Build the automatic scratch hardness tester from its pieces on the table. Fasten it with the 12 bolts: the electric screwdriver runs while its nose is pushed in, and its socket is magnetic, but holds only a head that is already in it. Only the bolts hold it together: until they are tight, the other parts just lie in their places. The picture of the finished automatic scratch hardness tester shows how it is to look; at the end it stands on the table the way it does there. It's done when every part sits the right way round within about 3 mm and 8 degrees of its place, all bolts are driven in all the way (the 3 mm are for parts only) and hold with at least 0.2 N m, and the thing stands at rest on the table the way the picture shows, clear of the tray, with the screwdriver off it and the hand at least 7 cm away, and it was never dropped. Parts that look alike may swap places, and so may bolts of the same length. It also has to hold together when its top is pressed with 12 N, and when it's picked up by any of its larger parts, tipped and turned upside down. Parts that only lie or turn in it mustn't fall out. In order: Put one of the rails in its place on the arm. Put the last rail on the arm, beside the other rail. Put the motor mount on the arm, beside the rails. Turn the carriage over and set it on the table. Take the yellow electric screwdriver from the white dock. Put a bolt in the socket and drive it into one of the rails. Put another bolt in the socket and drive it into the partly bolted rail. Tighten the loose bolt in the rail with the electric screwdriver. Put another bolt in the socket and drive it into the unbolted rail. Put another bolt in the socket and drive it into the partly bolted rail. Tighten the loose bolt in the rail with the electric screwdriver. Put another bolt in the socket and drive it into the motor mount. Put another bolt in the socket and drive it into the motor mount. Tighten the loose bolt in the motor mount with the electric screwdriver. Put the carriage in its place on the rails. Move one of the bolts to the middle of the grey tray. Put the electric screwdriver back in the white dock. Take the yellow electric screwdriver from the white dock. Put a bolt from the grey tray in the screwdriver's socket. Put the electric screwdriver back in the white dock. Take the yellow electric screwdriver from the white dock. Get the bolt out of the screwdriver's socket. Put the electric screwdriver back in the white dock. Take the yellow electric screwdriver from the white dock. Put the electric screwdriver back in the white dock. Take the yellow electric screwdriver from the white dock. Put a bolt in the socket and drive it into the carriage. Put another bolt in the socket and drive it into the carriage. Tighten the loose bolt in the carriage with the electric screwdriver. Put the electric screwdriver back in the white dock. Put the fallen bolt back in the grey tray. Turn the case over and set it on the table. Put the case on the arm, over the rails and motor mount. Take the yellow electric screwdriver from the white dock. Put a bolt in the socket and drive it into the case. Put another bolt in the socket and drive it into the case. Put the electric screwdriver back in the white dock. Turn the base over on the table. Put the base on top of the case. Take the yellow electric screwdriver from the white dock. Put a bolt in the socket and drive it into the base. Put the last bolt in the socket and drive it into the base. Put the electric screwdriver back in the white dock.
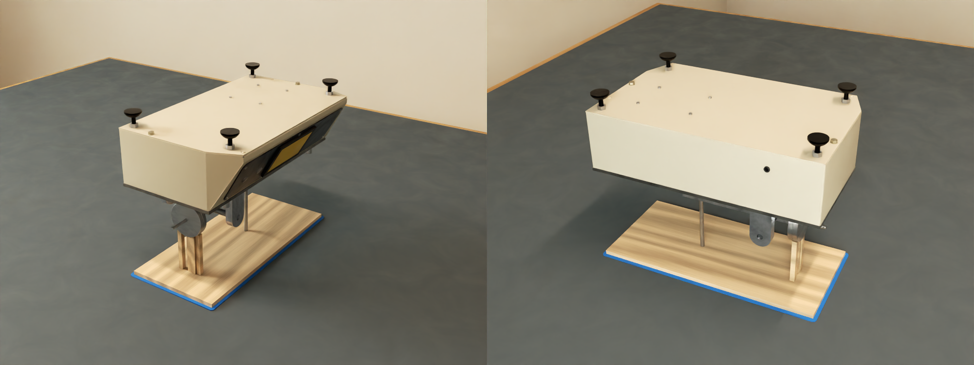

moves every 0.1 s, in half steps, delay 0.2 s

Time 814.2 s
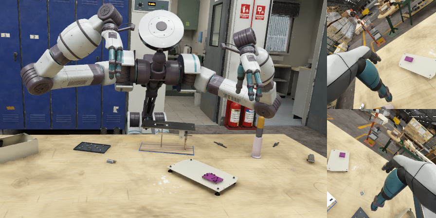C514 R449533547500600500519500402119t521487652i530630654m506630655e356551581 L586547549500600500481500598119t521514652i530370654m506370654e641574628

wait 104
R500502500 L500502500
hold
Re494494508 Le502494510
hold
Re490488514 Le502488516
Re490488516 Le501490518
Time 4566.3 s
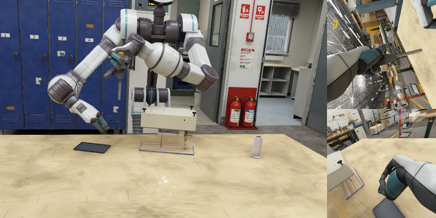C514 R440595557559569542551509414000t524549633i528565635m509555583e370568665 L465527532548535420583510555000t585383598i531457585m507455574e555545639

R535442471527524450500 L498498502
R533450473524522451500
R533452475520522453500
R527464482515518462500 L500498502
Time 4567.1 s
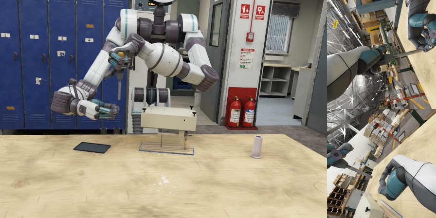C514 R455571546594504533532514406000t524549633i528565635m509555583e388580665 L465527532548535420583510555000t585383598i531457585m507455573e555545639

hold
hold
hold
hold
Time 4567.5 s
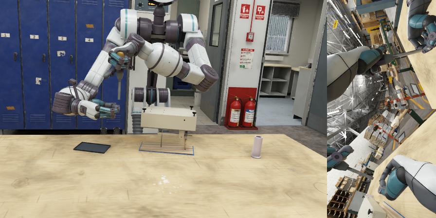C514 R455571545595502532531514406000t524549633i528565635m509555583e389581666 L465527532548535420583510555000t585383598i531457585m507455573e555545639

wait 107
Rm500500501
R500496502m500499502
R499490504
R499484504m500500502
R499480504
R500482502
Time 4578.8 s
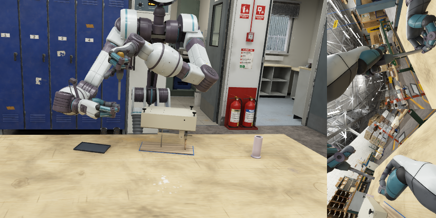C514 R455569546595502532531514406000t524549633i528565635m509554584e389581666 L465527532548535420583510555000t585383598i531457585m507455573e555545639

R500484502
R500488500m500500501
R498492500
R498496500
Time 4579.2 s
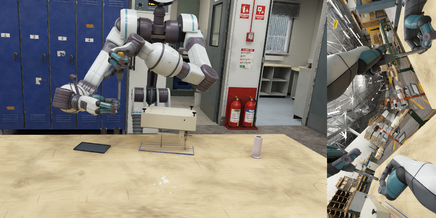C514 R455566546595502532531514406000t524549633i528565635m509555585e388580666 L465527532548535420583510555000t585383598i531457585m507455573e555545639

R498496502
hold
hold
R500498502
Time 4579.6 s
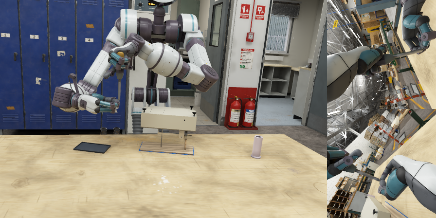C514 R455565546595502532531514406000t524549633i528565635m509555586e387580666 L465527532548535420583510555000t585383598i531457585m507455573e555545639

R499498504
hold
R502498502
hold
R504500499
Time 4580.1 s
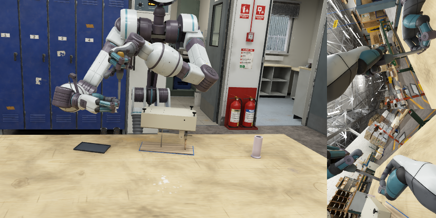C514 R455565547595502532531514406000t524549633i528565635m509555586e387580667 L465527532548536420583510555000t585383598i531457585m507455573e555545639

R503500496
R501498496
hold
R498498500
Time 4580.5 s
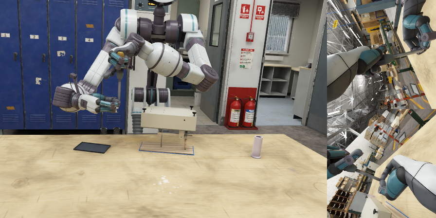C514 R456565546595502532531514406000t524549633i528565635m509555586e388580667 L465527532548536420583510555000t585383598i531457585m507455573e555545639

hold
R498498502
R498498502
R498498502
R500498502
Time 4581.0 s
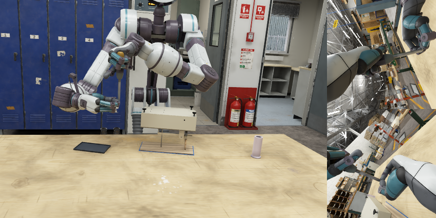C514 R455564546595502532531514406000t524549633i528565635m509555586e387580666 L465527532548536420583510555000t585383598i531457585m507455573e555545639

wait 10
R500498500
R500494500
R500492500
R500490500
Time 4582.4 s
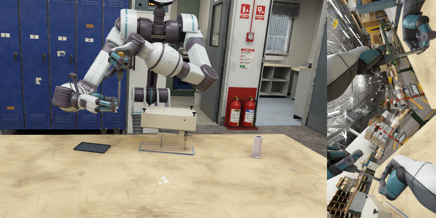C514 R455564547595502532531514406000t524549633i528565635m509555586e387580667 L465527532548536420583510555000t585383598i531457585m507455573e555545639

R500490500 L500502500498500500500
hold
R500494502t503502499
hold
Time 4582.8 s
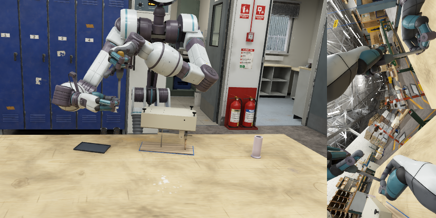C514 R455563546595502532531514406000t523550633i528565635m509555586e387580666 L465527532548536420583511555000t585383598i531457585m507455573e555545638

R500494502
R500494500
R500494500t504503499i501496498 L502504500
R500494500m500500499
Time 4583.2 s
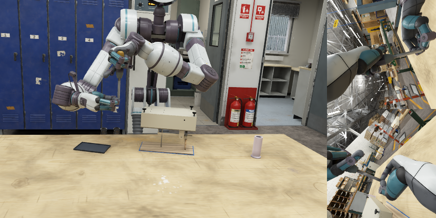C514 R455563547595502532531514406000t522550633i528565635m509555586e387580667 L464527532548537420583511555000t585383598i531457585m507455573e555545638

Rt504504498i501495497m500500498
R500494500m500500497
Rt504505498i501494497
R500494500m500500498
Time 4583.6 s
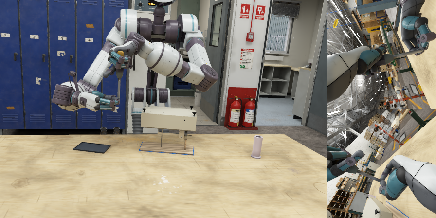C514 R455562547595502532531514406000t522550633i528565636m509555585e387580666 L464526532548537420583511555000t585383598i531457585m507455573e555545638

hold
Ri501495497
Rt502502499i501496498
Rm500500502
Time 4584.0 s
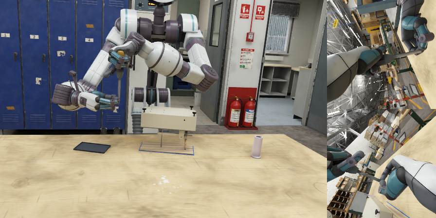C514 R455562547595502532531514406000t524550633i528565636m509555583e387580666 L464526532548537420583511555000t585383598i531457585m507455573e555545638

hold
Rm500500503
hold
Re523510498
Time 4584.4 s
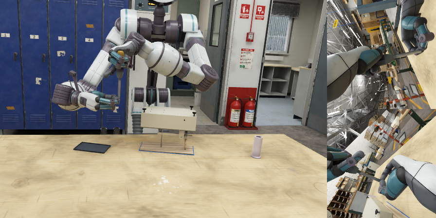C514 R455562547595502532531514406000t524550633i528565636m509555584e387580666 L464526532548537420583511555000t585383598i531457584m507455573e555545638

hold
hold
hold
hold
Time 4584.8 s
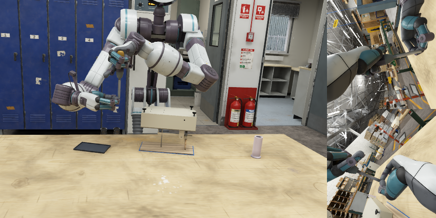C514 R455562547595501532531514406000t524550633i528565636m509555586e390581666 L465526532548537420583511555000t585383598i531457584m507455573e555545638

hold
R500498500
R502504500t502503498m500500499
R502512498m500500497
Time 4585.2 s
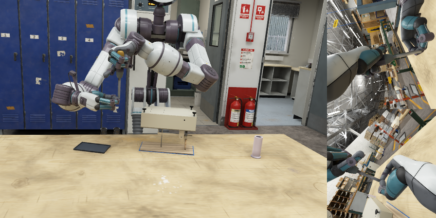C514 R455562547595502532531514406000t524550633i528565636m509555586e390581666 L464526532548537420583511555000t585383598i531458584m507455573e555545638

R502522498
R502530498t501502499i500497498
R502534500
R500528502t499502499i500499499m500500501
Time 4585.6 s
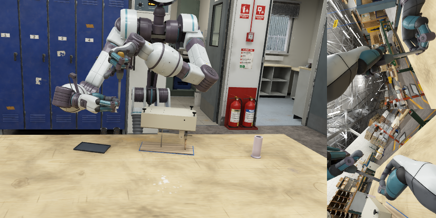C514 R455565546595501532531514406000t525549633i528565636m509555583e391581666 L465527532548536420583510555000t585383598i531457584m507455573e555545639

R498516502m500500502
Rm500500503
R500504500i500499500
hold
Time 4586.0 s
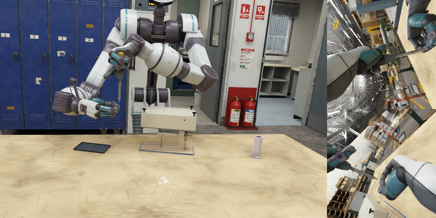C514 R455570546595502532531514406000t525550633i528564635m509555584e392582667 L465527532548535420583511555000t585383598i531457584m507455573e555545639

hold
Rm500500501
hold
hold
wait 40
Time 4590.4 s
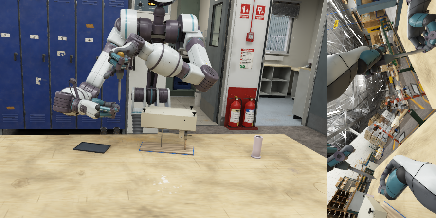C514 R455570546595502532531514406000t525550633i528564635m509555586e392582667 L465527532548535420583511555000t585383598i531457584m507455573e555545639

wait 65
R499498504499498504500 L508500503
R497496508496496510500t500499499i500502500m499500502 L521500510
R492490513493494517500t499497500i499505501m499500503 L541502519502498500500
R486486522489492527500t499496500i499507500 L566504529502496500500e559512520
R484480532486488536500m500500503 L587504535500494500500
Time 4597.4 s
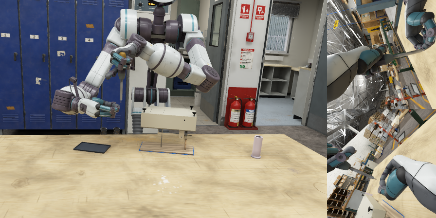C514 R455570547594507533532514406000t525549633i528565635m509555587e390582667 L467527533548535420583511555000t585383598i531457584m507455573e557546639

R482478537483484544500t500498500m500500503 L597506539500494502500
R481478539478482547500 L601508541502494502500e582516540
R481478539476482547500m500500502 L601508541502492500500
R483478542476482547500 L601506541502492500500
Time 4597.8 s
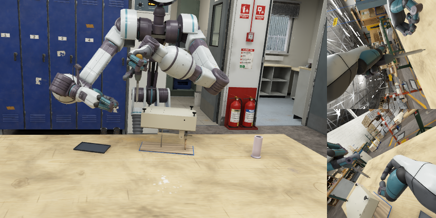C514 R451567554585536539537513408000t524546633i527571635m508555591e379576666 L486529541551535421581511557000t585383598i531457584m507455573e571550645

R481480543476482545500 L601508541502492500500e581508548
R480482545474482544500 L603506542500492500500
R483484544472482544500 L601506539500492500500
R484482544471482542500 L601506539502492500500e580498556
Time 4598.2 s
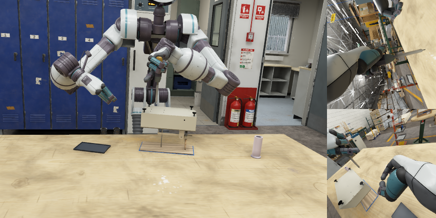C514 R446565563562568539544510411000t524545633i527571635m508554592e366566666 L507531550554535424579511561000t585383598i531457584m507455573e589552655

R484482546469482541500 L603506542502492500500
R484484548467484541500 L602506544500492500500
R485484550467484539500 L598506543500492500500
R486484548470484535500 L589512537502494500500e568486566
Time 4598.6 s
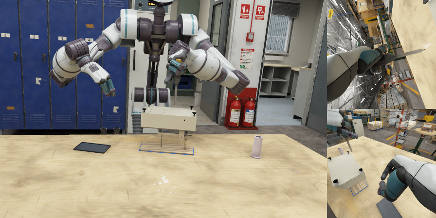C514 R441563572533591526552506415000t524545633i527571635m508554593e356557669 L528532559558535426576511564000t585383598i531457584m507455573e606552668

R486486544470484532500 L576526529502494500500
R490492535475486526500 L555536521
R492496525485490520500 L531536511
R494496513490496511500 L512522504500498500500
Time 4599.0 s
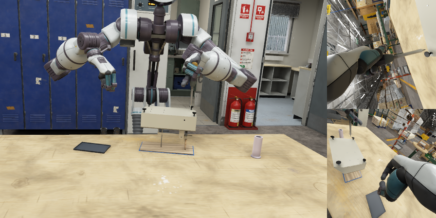C514 R437560581507600506561501421000t524545633i527571635m508554593e346550674 L546536566560535428573511567000t585383598i531458584m507455573e621550683

R497498504497498504500 L502510498
L498504500502498500500
hold
hold
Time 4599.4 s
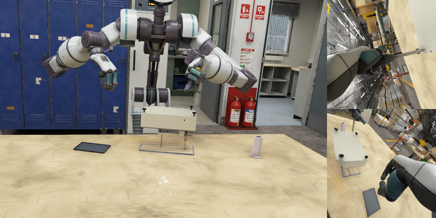C514 R436559583500600500563500423000t524545633i527571635m508554593e343547676 L549541567561534429573511568000t585383598i531457584m507455573e623552688

hold
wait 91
L500500500
L500504502
L500508502500500502500
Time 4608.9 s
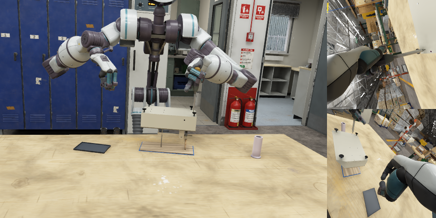C514 R436559583500600500563500423000t524545633i527571635m508554593e343547676 L549541567562535429573510568000t585383598i531458584m507455573e623552688

L500510500
L500510500
L498510500
L498510500
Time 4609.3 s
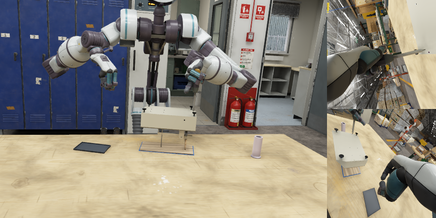C514 R436559583500600500563500423000t524545633i527571635m508554593e343547676 L549543567561535429572511568000t585383598i531458584m507455573e623553689

L498506500
L498504502
hold
hold
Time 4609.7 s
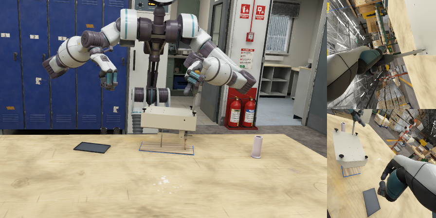C514 R436559583500600500563500423000t524545633i527571635m508554593e343547676 L549544567561535429572511568000t585383598i531458584m507455573e622554689

hold
hold
R500500500
hold
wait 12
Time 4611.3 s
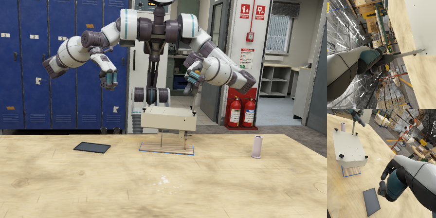C514 R436559583500600500563500423000t524545633i527571635m508554593e343547676 L549544567561535429572511568000t585383598i531458585m507455573e622554689

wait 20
L500500500
L504496501e508492499
L508494501
L512494500
L514496500
L512498502
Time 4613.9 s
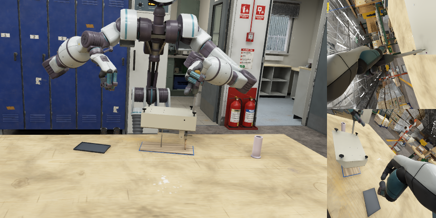C514 R436559583500600500563500423000t524545633i527571635m508554593e343547676 L549544567561535429572511568000t585383598i531458584m507455573e623553689

L506500501
L502500500
hold
L500500500
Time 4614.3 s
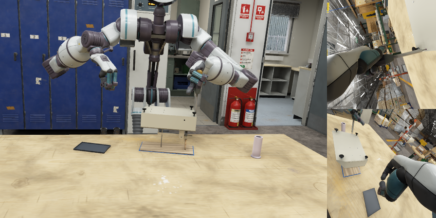C514 R436559583500600500563500423000t524545633i527571635m508554593e343547676 L552543567561535429572511568000t585383598i531458584m507455573e625552690

L500500500502500502500
hold
hold
hold
hold
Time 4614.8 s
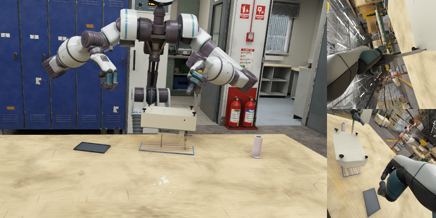C514 R436559583500600500563500423000t524545633i527571635m508554593e343547676 L552544567561535429572511568000t585383598i531458584m507455573e625552691

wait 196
L500500502
hold
L498500502
L498500500
hold
L502500502
L501498504500500500500
L500498502
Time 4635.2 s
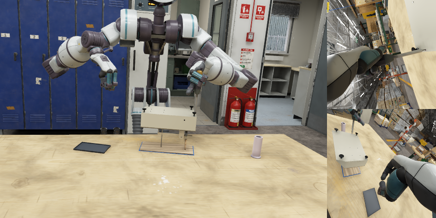C514 R436559583500600500563500423000t524545633i527571635m508554593e343547676 L551544567561535429572511568000t585383598i531458584m507455573e625552691

L498500500
L498500498
L498500498
L500500498
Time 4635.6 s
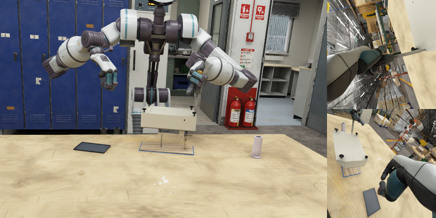C514 R436559583500600500563500423000t524545633i527571635m508554593e343547676 L552544568561535429572511568000t585383598i531458584m507455573e625552691

L502500502
hold
L502500502
L500500500
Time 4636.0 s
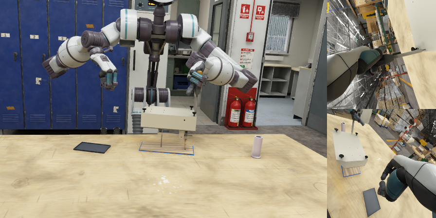C514 R436559583500600500563500423000t524545633i527571635m508554593e343547676 L552544568561535429572511568000t585383598i531458584m507455573e625552691

hold
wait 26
L498500500
L498500500502500500500
L500500500
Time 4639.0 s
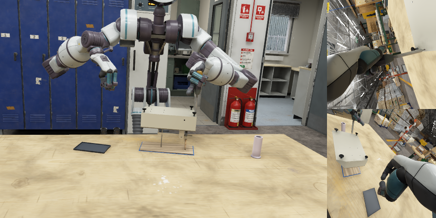C514 R436559583500600500563500423000t524545633i527571635m508554593e343547676 L552544568561535429572511568000t585383598i531458584m507456573e625553691

L500500500
hold
hold
hold
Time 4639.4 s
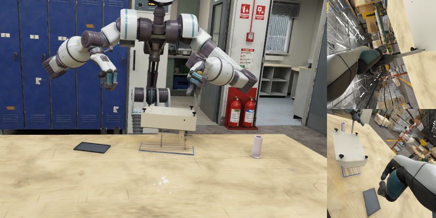C514 R436559583500600500563500423000t524545633i527571635m508554593e343547676 L552545567561535429572511568000t585383598i531458584m507456573e625553691

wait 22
L500500502
L500502502
hold
L500502500
L500502500
L500504502
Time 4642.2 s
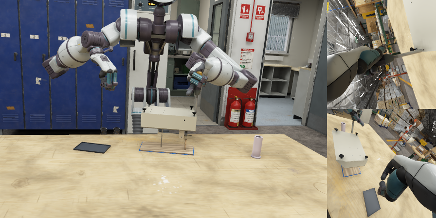C514 R436559583500600500563500423000t524545633i527571635m508554593e343547676 L552545568561535429572511568000t585383598i531458584m507456573e625553691

hold
hold
hold
hold
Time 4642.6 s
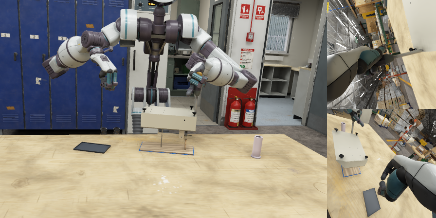C514 R436559583500600500563500423000t524545633i527571635m508554593e343547676 L552546568561535429572511568000t585383598i531458584m507456573e625553691

hold
hold
hold
hold
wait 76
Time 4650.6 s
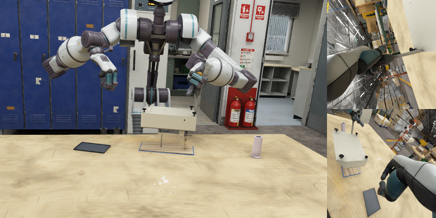C514 R436559583500600500563500423000t524545633i527571635m508554593e343547676 L552546568561535429572511568000t585383598i531458584m507456573e625553691

hold
hold
hold
hold
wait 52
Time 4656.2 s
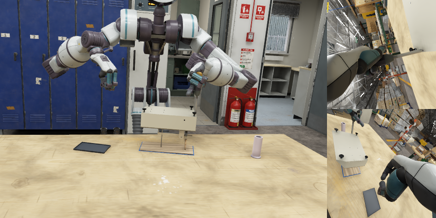C514 R436559583500600500563500423000t524545633i527571635m508554593e343547676 L552546568561535429572511568000t585383598i531458584m507456573e625553691

hold
hold
hold
hold
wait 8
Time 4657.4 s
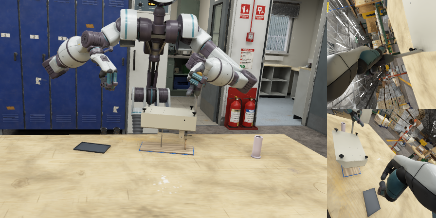C514 R436559583500600500563500423000t524545633i527571635m508554593e343547676 L552546568561535429572511568000t585383598i531458584m507456573e625553691

hold
L500500500
L500502500500500498500
L500504498
L500508498498500498500
L500510498
L502510502
L502506500i501499495
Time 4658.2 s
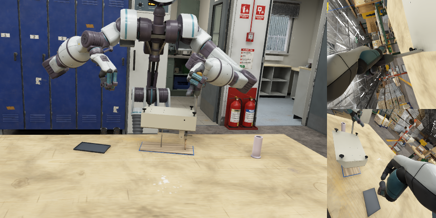C514 R436559583500600500563500423000t524545633i527571635m508554593e343547676 L551546568562535429572511568000t585383598i531458584m507456573e624553691

L500506498
L501504496
L500504500
hold
